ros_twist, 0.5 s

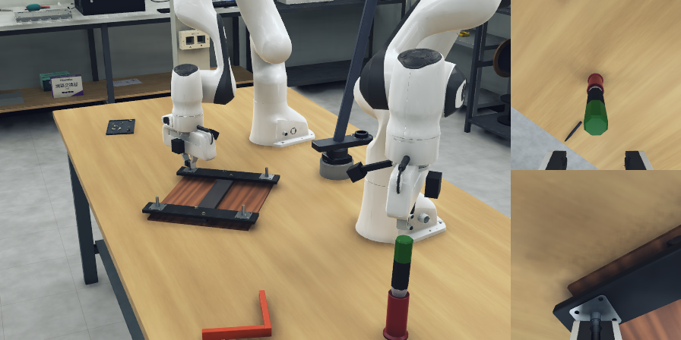R 410 -143 50, 1 1 -100, -39 92 0, 7. L 270 735 257, 0 0 -100, -71 -71 0, 50. Camera 908 1616 789, -34 -86 -39, -93 38 -1

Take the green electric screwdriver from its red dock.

right_twist: {linear: {x: 0.000, y: 0.000, z: -0.001}, angular: {x: 0.00, y: 0.00, z: 0.00}}
right_gripper: {position: 0.000}
left_twist: {linear: {x: 0.000, y: -0.002, z: -0.038}, angular: {x: -0.01, y: -0.02, z: 0.02}}
left_gripper: {position: 0.050}
